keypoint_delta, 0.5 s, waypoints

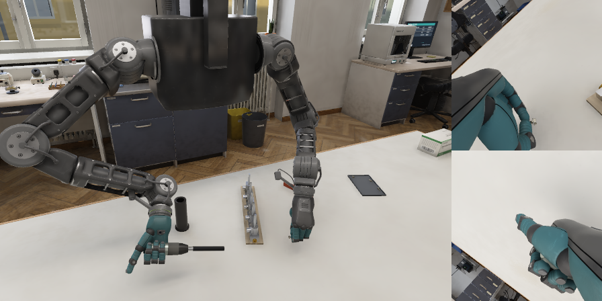R -172 562 484, 19 -17 -97, -13 97 -20, 0, tips 65 96 80, 22 33 65, 5 31 59, -12 31 63. L 218 654 668, -7 100 0, 8 1 100, 0, tips 17 -40 106, 19 -53 108, 7 -43 67, -10 -41 60. Base. Camera 685, 1 46 89, 100 -1 0

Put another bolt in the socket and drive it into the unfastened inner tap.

R500499500500501499500501499t498501500i500503496m500504498r500503494 L517528513517500501516500501t500499500i500501500m500499500r500499499 B500500500
